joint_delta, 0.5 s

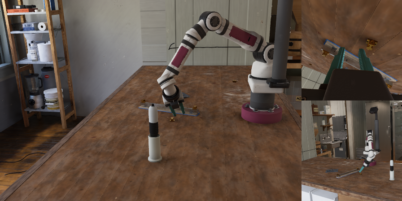R joints -31 56 89 -55 80 -76, 361 72 36, -11 -64 -76, 95 16 -27, 29. Camera 206 1356 516, 20 -93 -31, -98 -20 -4

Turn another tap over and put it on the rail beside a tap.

R588419574711323390500
